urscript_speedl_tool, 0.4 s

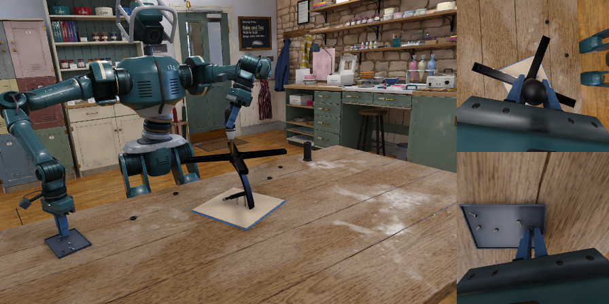R -568 498 919, 0 100 0, -84 0 54, 7. L -13 201 1066, -42 90 -12, -27 0 96, 34. Base. Camera 515, -2 27 96, 100 6 0

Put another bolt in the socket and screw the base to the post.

speedl(in_tool([-0.001, 0.000, 0.008, 0.00, 0.00, 0.00]), a=5) # right
rq_move(254) # right
speedl(in_tool([0.000, 0.000, 0.000, 0.00, 0.00, 0.00]), a=5) # left
rq_move(255) # left
set_base([0.000, 0.000, 0.000])
